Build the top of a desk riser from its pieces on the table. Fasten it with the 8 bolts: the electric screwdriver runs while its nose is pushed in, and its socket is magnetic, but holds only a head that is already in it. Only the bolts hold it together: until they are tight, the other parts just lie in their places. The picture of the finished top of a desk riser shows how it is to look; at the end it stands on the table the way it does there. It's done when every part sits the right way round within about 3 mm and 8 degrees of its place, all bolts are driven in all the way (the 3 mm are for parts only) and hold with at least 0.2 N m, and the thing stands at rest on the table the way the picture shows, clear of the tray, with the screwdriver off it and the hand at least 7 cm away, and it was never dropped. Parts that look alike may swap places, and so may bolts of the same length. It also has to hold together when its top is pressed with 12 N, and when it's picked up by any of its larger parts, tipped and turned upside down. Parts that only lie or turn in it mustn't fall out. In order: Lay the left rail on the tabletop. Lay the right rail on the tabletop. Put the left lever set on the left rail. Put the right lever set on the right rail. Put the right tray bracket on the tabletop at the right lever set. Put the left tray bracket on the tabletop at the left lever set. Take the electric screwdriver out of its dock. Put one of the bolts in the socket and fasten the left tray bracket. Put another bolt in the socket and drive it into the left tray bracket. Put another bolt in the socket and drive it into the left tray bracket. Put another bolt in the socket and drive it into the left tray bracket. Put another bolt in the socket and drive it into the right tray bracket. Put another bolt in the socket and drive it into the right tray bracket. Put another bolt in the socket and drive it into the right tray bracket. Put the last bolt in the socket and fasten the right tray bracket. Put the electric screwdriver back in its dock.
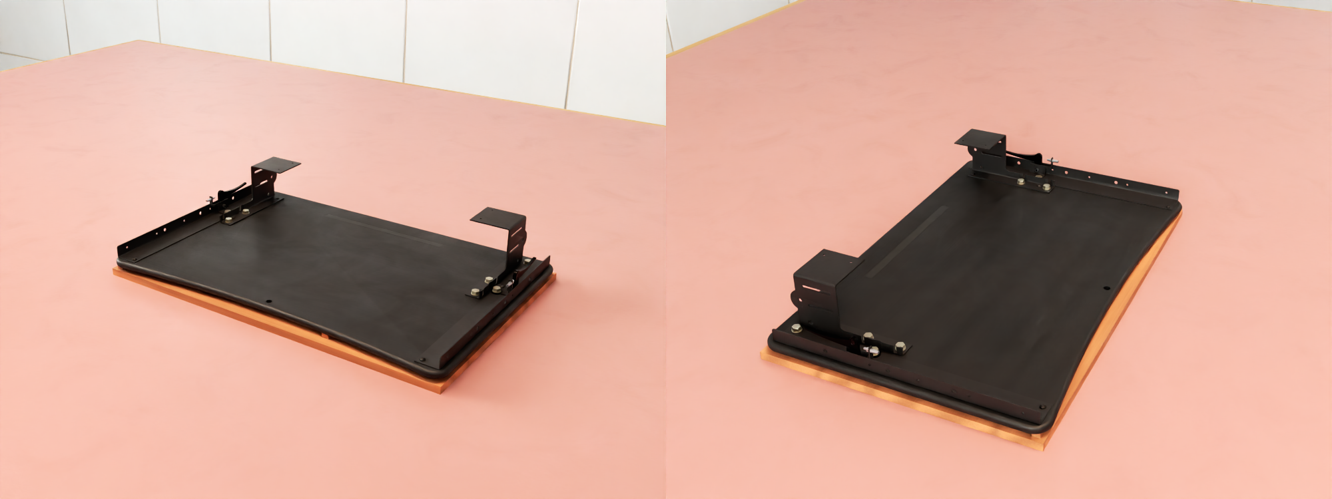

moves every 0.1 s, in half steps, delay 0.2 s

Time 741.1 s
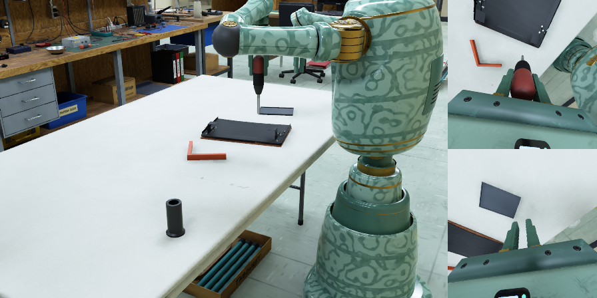C522 R583616748499600500591501541016e654571760 L534590642501600500598499482037e509549574

hold
hold
B500501500
B499505500
B499510500
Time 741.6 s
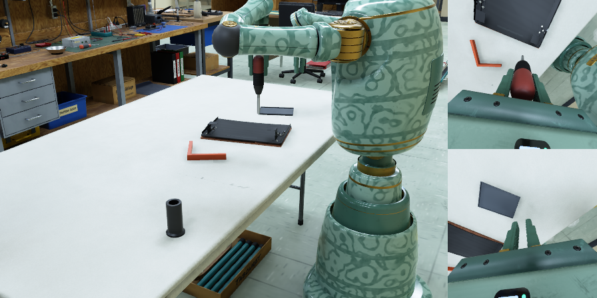C522 R584616748500600500591500541016e654571760 L534590642501600500598499482037e509549574

B498516500
B497521500
B497526500
B496532500
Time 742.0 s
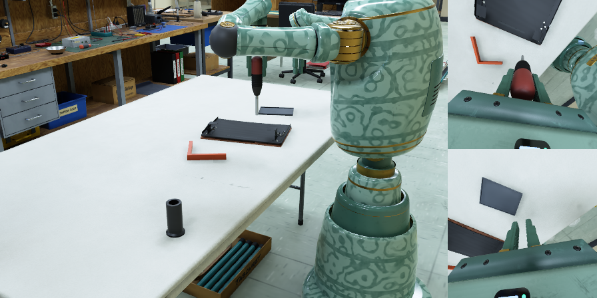C522 R582616744500600500591500541016e652571756 L532590638501600499598499482037e508549570

B496537500
B495542501
B494546501
B494550500
